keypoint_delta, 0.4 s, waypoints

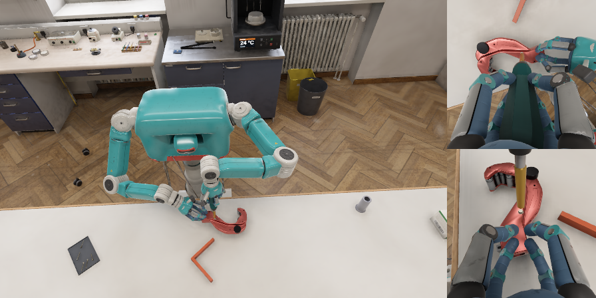R -134 1107 580, 80 57 -20, -56 58 -59, 16, tips 0 -14 123, 14 0 123, 0 15 123, -14 0 124. L -78 949 568, -1 100 -1, -90 -1 -44, 25, tips 0 20 122, 19 0 123, 0 -19 123, -20 0 123. Base. Camera 1930, -3 74 67, 100 4 0

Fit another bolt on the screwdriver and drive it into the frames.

R499480500497503497502498502t500500500i500500500m500500500r486500503 L502440499513501507486500494t500482490i472496483m501528483r528496483 B500500500
